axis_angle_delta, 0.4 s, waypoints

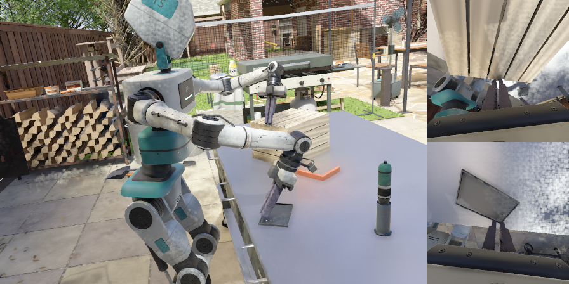R 443 -290 799, -46 -11 -88, 25 -97 0, 11. L 436 259 967, -16 -50 -85, 95 -31 1, 6. Base. Camera 546 -1351 1380, -22 93 -29, 97 20 -11

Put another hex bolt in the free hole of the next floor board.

right position: 0.1 -0.1 -0.7; rotation: 0.00 0.00 1.00 2.5
left position: 0.0 0.0 -0.2; rotation: 0.83 0.56 0.06 0.3; gripper: 0.0
base: 0.0 0.0 0.0
